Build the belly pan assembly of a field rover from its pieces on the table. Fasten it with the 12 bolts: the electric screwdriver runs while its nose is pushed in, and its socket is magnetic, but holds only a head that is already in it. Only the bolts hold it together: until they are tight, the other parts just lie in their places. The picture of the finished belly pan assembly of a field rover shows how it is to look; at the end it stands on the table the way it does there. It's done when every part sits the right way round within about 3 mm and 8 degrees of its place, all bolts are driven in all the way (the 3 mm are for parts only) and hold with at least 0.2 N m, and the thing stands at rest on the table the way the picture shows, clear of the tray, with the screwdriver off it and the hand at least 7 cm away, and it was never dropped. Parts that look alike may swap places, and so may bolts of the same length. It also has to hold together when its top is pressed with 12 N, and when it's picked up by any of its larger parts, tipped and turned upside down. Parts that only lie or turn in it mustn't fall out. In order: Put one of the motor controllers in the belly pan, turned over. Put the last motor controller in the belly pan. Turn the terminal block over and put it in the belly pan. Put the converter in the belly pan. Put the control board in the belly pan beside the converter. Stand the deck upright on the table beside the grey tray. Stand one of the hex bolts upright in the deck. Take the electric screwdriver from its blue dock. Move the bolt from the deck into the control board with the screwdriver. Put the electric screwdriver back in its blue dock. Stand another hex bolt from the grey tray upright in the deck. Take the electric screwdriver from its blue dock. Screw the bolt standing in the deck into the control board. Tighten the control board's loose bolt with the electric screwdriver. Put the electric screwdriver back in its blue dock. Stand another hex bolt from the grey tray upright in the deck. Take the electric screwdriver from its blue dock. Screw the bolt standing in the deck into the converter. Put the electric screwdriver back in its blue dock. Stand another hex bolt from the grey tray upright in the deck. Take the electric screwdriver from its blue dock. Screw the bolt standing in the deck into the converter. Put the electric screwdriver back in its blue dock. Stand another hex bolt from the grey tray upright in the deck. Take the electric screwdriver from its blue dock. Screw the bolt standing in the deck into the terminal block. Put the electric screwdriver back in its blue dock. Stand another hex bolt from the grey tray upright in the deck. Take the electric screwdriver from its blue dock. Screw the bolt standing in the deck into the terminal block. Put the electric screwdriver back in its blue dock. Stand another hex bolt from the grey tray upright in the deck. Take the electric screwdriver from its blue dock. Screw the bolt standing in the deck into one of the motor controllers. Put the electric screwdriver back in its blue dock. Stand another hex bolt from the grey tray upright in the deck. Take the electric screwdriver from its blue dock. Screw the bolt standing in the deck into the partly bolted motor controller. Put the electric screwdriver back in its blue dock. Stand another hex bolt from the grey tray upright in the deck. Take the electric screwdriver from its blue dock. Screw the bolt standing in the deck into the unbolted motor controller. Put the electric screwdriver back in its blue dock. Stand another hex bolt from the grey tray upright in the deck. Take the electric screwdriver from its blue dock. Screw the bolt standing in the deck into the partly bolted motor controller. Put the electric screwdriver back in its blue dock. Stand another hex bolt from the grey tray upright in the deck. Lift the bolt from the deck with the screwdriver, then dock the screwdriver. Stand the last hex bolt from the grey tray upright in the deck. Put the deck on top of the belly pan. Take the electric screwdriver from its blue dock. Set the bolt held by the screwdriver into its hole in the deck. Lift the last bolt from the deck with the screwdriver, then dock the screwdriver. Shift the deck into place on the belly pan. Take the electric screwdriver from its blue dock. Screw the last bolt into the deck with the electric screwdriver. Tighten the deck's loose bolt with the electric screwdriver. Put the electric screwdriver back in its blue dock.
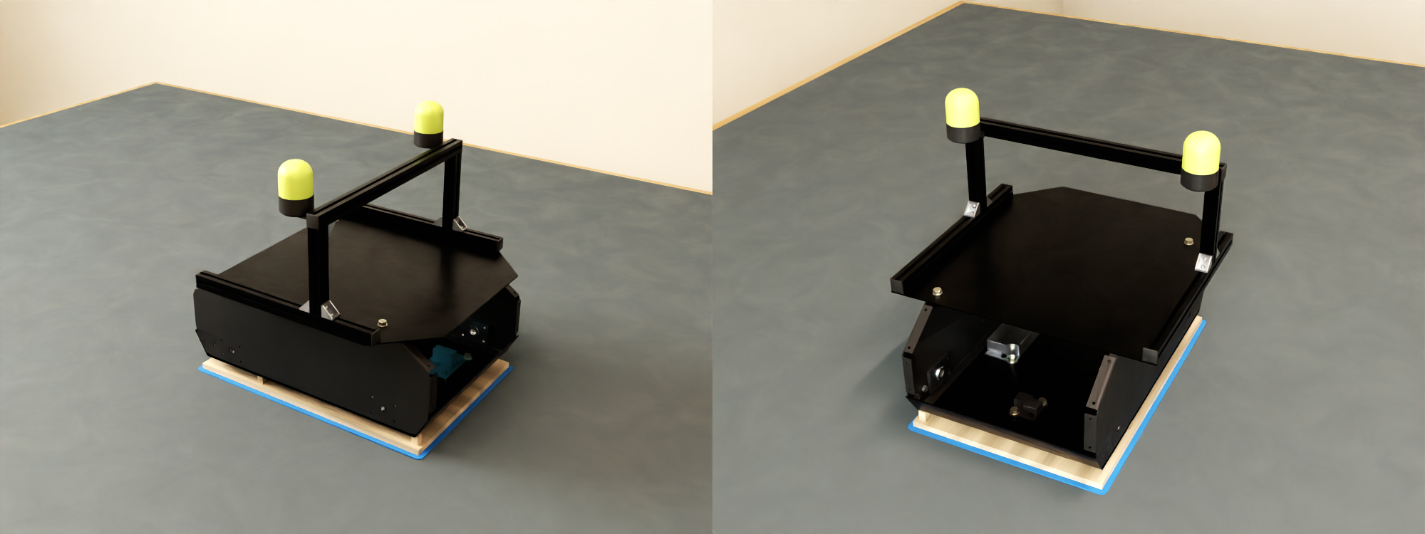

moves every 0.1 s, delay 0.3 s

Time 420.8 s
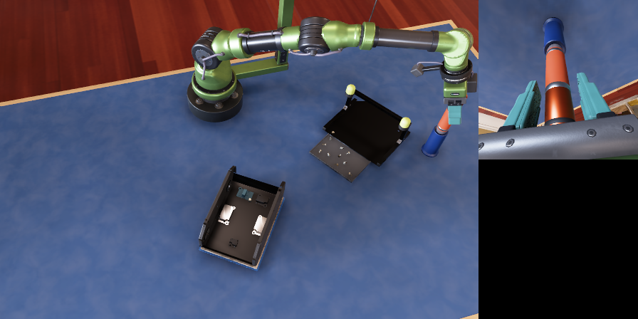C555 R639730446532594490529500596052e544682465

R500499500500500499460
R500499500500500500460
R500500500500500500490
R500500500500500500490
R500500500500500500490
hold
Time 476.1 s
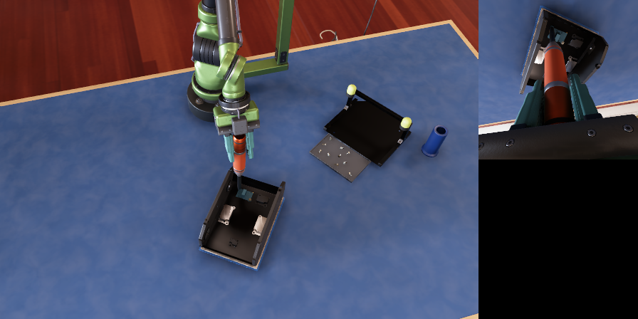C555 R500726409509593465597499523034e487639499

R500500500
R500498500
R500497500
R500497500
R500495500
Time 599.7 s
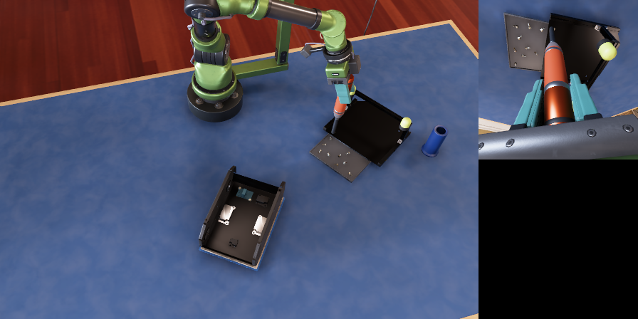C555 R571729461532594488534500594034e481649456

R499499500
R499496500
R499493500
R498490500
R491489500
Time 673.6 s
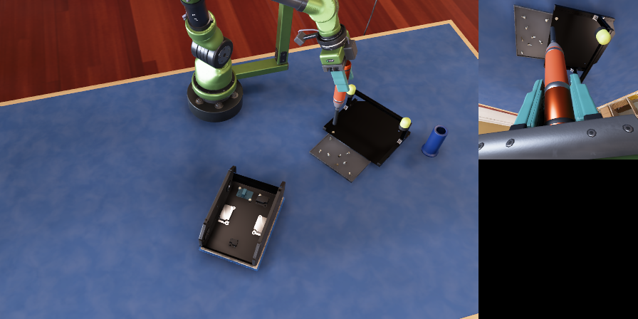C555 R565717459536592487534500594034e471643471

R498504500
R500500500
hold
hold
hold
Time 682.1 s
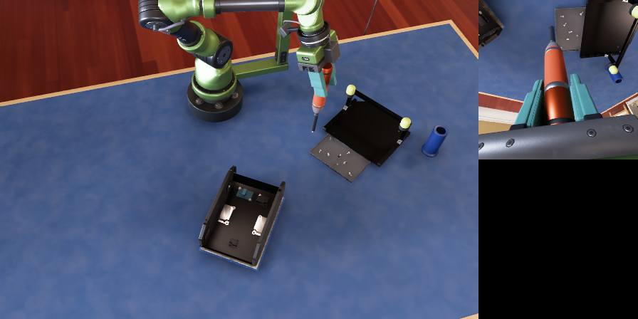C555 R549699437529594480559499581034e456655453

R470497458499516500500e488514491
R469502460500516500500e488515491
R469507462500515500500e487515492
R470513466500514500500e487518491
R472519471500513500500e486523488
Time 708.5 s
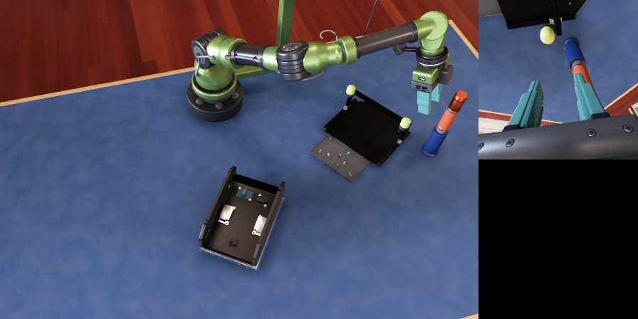C555 R617724446522596481567499574045e529682444

R459527500506531502500
R459527501506530502496e477516479
R460528502506530502500
R460528502506531501497
R460528501506531500500e470525479
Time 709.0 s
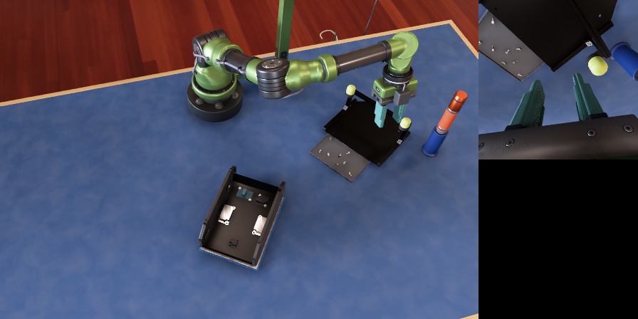C555 R595739446506598483597498524042e517685432

R460528501506531499500
R462526501506530499500
R466524500505528498497e466529487
R473519500504522498500
R481513501502515499500
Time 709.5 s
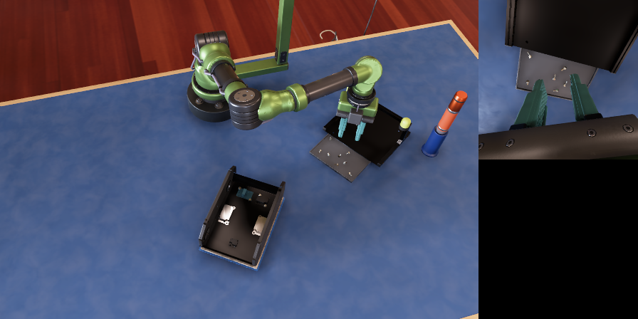C555 R572754446499600493594499466035e501698421

R490507501501508500500
hold
hold
hold
R500500500
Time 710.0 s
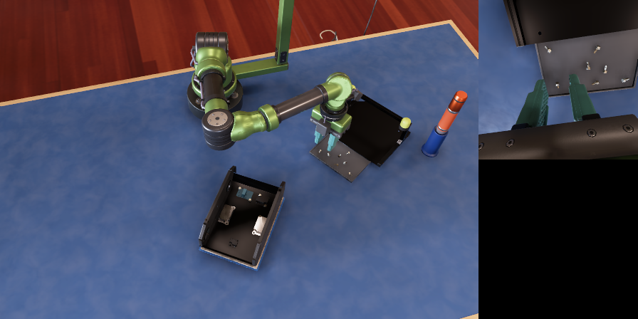C555 R560763447501600500576499435032e488709417

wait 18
R500500500500501500500
hold
hold
hold
hold
hold
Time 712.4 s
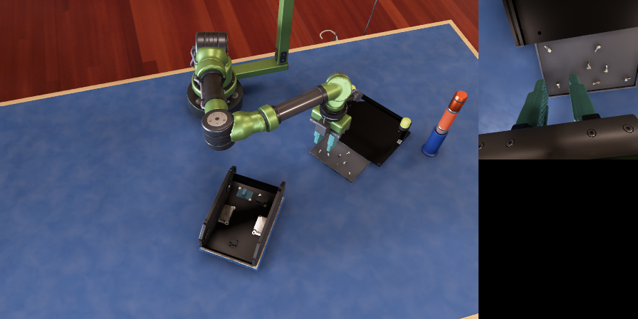C555 R559763447500600500576500435032e488709417

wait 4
R500500500500500500492
hold
hold
hold
R500500500500500500492
hold
R500500500500500500494
hold
hold
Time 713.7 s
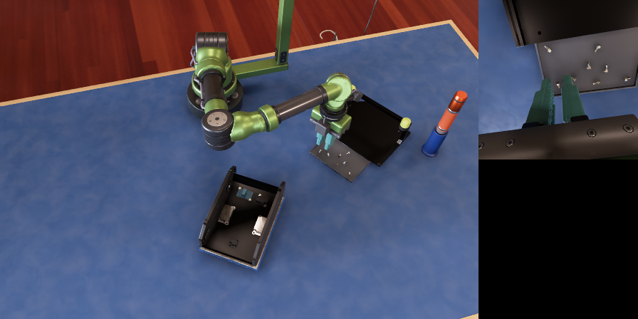C555 R559763447500600500576500435016e488709417

hold
R500501500
R500504501500499500500
R499507501
R499509501500499500500
R499510501
R499510501
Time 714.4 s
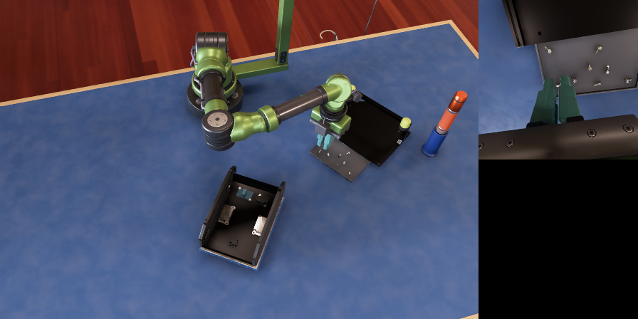C555 R559764447500600500576500435009e488709417

R500508500
R500504500
R500502500
hold
hold
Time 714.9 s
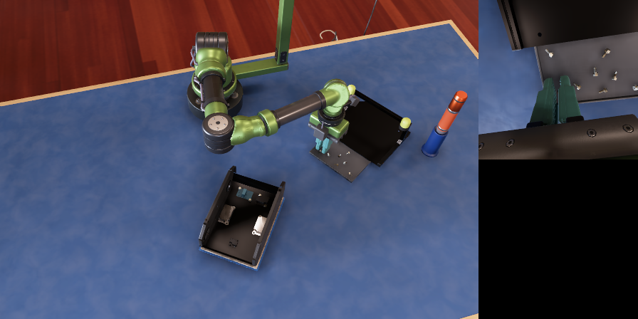C555 R559769447500600500577500436009e488712416

R500500500500500500497
hold
R500500500500500500497
hold
R500500500500500500497
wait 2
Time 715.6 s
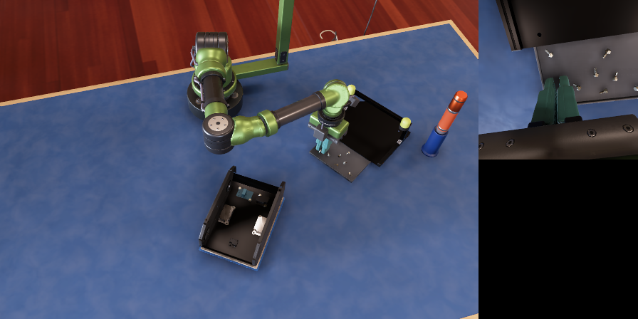C555 R559769447500600500577500436006e488712416

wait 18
R500498500e500503500
R500494500501499500500
R501489501502497499500
R504482504505491496500
R507478507510483493500
R509480510516475491500
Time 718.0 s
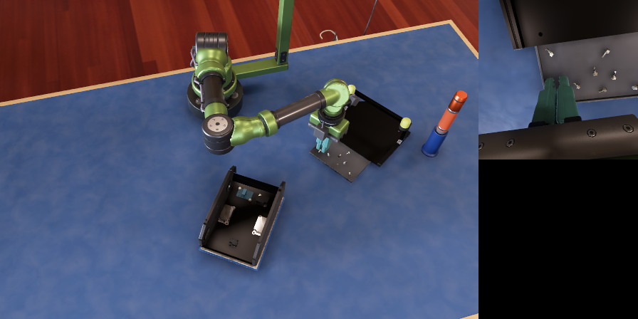C555 R559768447500600501578500437006e488713416

R510484513521470491500e497517499
R510488514524467493500
R508492515525466496500e518513501
R506496515525466499500
R504499514525466502500
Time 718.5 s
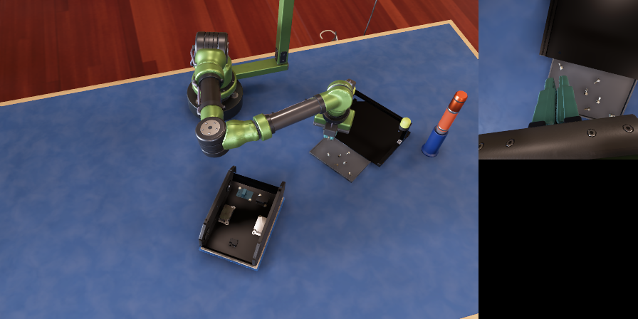C555 R563758452508596525595500468006e484715416

R503502513525466505500e548495511
R503505511523466508500
R502508508519470509500
R502509505516475509500
R501509504513479508500
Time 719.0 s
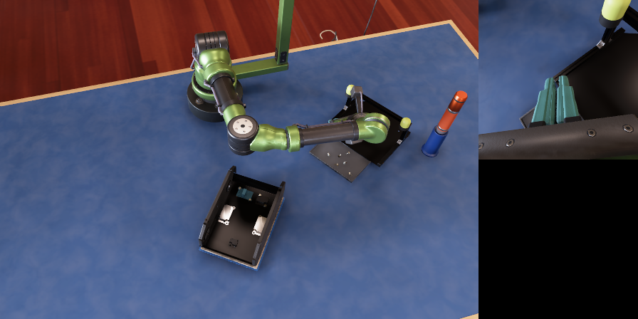C555 R566757460471569566592501539006e502717419

R501508503509484507500
R501505501505490504500
hold
R500501499501499500500
hold
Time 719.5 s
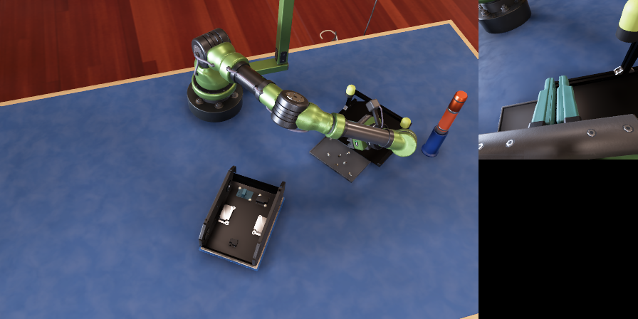C555 R567761463436545562570501572006e529711433

R500500500
hold
hold
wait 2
R499501500
R499503500e501498502
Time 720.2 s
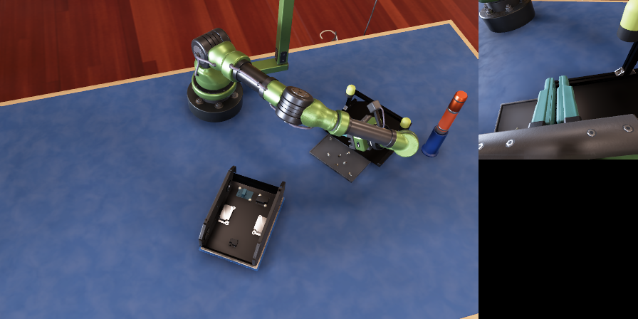C555 R567761463434544561568500573006e532710436

R499505500
R499505500
R499504500e503499503
R500504500
hold
R500502500e503497503
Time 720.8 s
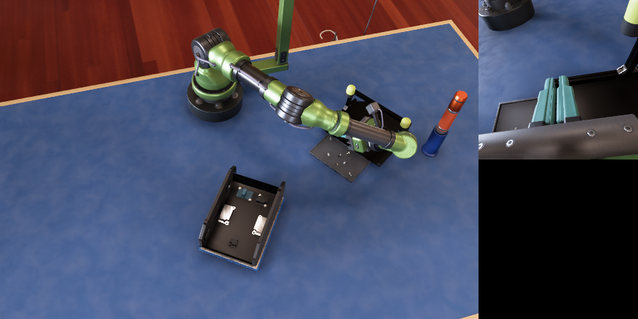C555 R567763463434544561568500573006e532710436

R500502500
R500502500
hold
R500503500
hold
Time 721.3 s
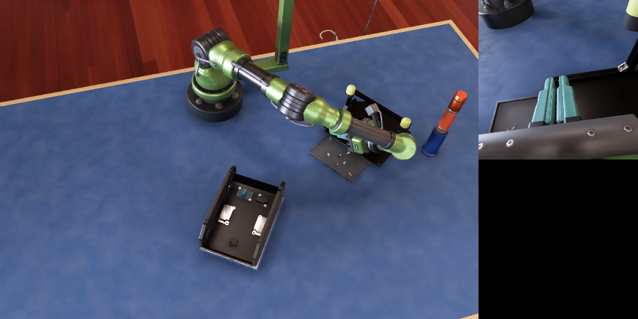C555 R567764463434544561568500573006e534708437

hold
R500500500
hold
hold
R500500500500500500505
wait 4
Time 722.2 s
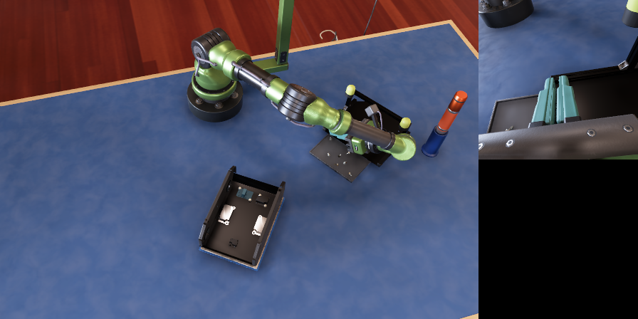C555 R567765463434544561568500573006e534709437

R500498500
R500495500
R500492500
R499490500500500500509
R499489500
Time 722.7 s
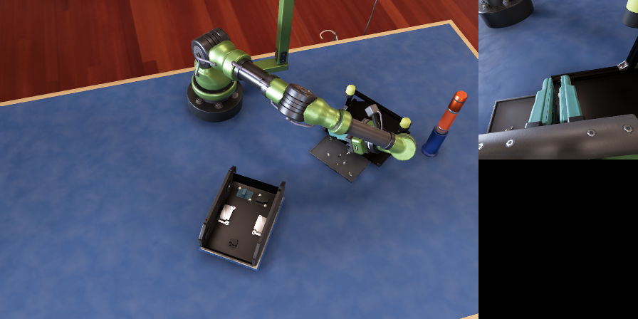C555 R567765463434544561568500573011e534709437

R500490500500500500523
R500493500
R500496500
hold
hold
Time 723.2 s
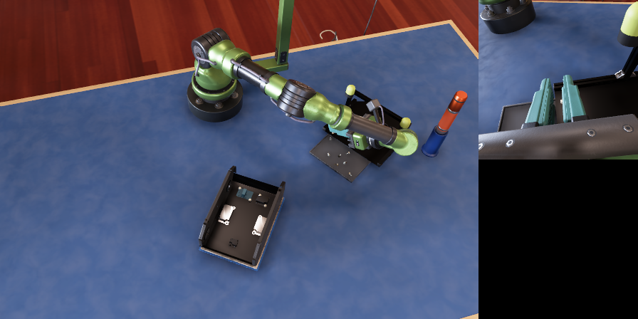C555 R567760463435544561568500573016e533705437

hold
hold
hold
hold
hold
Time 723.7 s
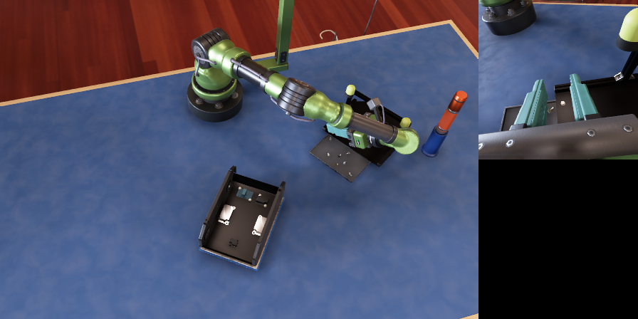C555 R567759463434544561568500573034e533704437

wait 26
R500498500
R500492500499499499500
R501483501498499498500
R501473502496498496500
R502465502494497494505
R503459500493497491500e489467505
R505457499492496490504
R507458498490495489500
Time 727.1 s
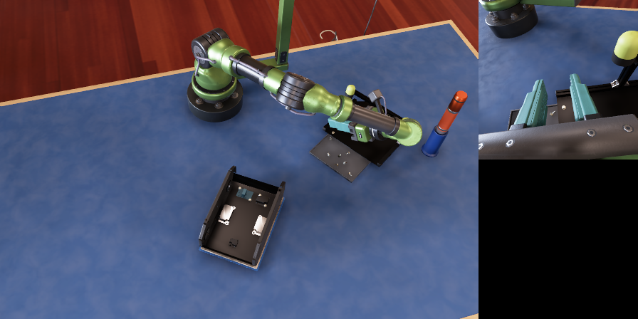C555 R567752463435548558567500574034e532698438

R510459498490495487500
R514461497490494486500
R519463495489494485504
R524465494488494483500
R529467492488493481506
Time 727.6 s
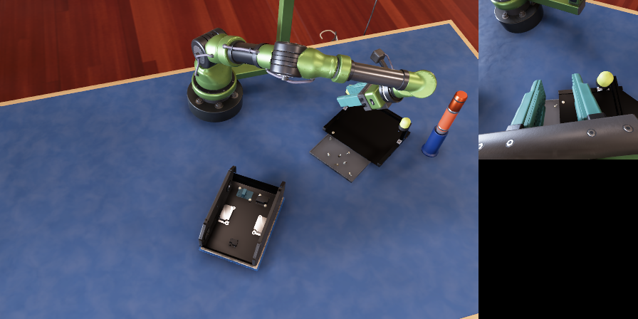C555 R570731463442567545561500579039e526678444

R534469492488492480500
R538473492488492479500
R543478491488493478500
R546483489489493478504
R549489489490493479500
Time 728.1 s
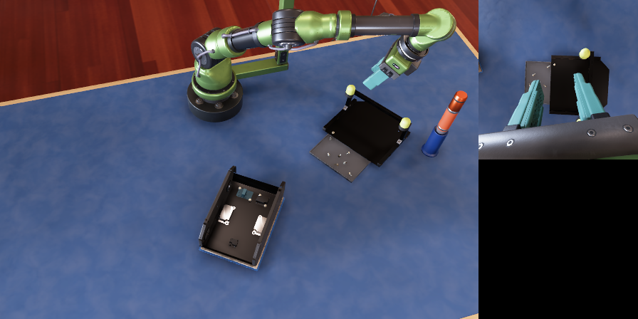C555 R585709459467592519550500587044e527667455

R551496489492493480500
R551503488493494481500
R549509488494495482503
R546513489495495484500
R540514490496496487500
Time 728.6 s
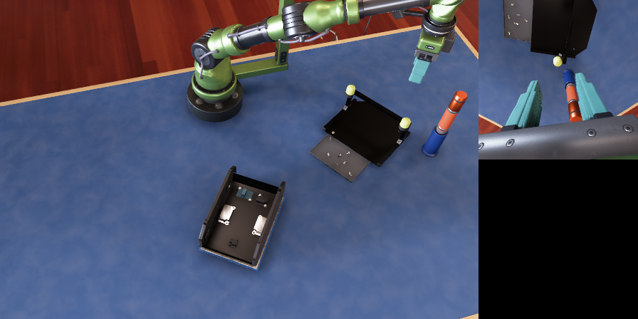C555 R610701453504600498537500593048e534670463

R529511493497498491500
R518508495498499494500
R509505497499499497500
hold
hold
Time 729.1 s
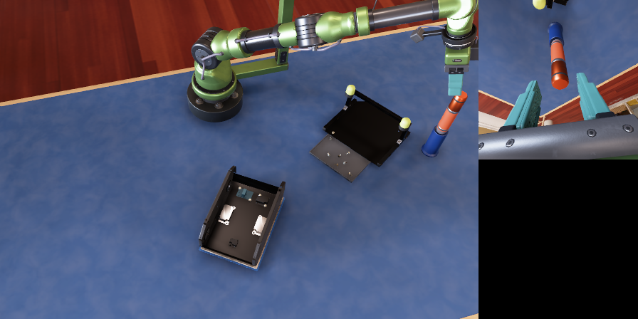C555 R631706448530595491530500596051e542678465

hold
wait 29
R502506499
R505517498
R509528498e502513489
R511535498
